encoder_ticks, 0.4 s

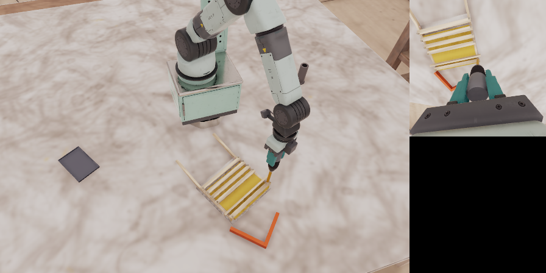R joints -17 35 0 109 0 37 -6, 436 109 195, -2 0 -100, -41 91 0, 36. Camera 901 -280 1010, -59 19 -78, 30 95 0
1852,2446,2053,3287,2046,2468,1976,36

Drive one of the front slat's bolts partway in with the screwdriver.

1850,2446,2052,3289,2045,2464,1978,0
